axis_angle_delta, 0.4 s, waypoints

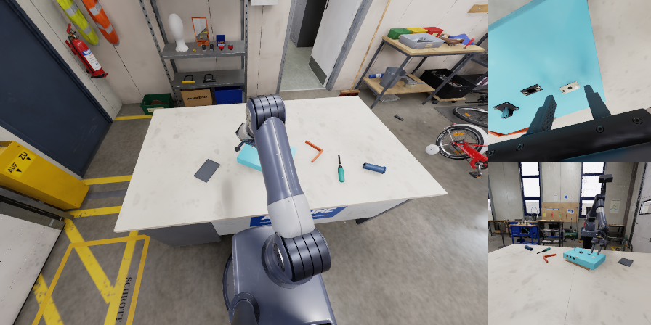R 678 22 100, 40 -28 -87, 61 79 2, 49. Base. Head -6 54. Camera 15 146 843, 58 -6 -81, -10 -99 0

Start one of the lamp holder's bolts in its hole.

position: 0.1 -0.6 0.3; rotation: 0.29 -0.01 -0.96 24.2; gripper: 2.0
